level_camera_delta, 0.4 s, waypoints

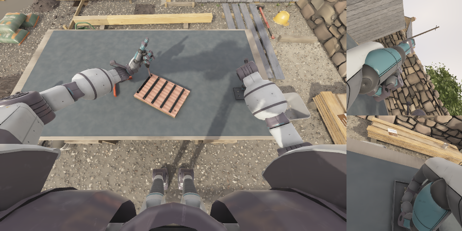R 506 726 476, 3 98 17, 96 2 -28, 0, tips 24 50 132, 28 66 134, 9 56 78. L -96 512 552, 89 -31 -34, -34 8 -94, 0, tips 85 -117 98, 32 -46 83, 7 -42 72. Base. Head 0 68. Camera 727, 0 93 38, 100 0 0

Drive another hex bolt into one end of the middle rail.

R500494500500500500501t501503499i500498500m500500500 L501492500500499500500t498499500i500498496m500496498 B500500500
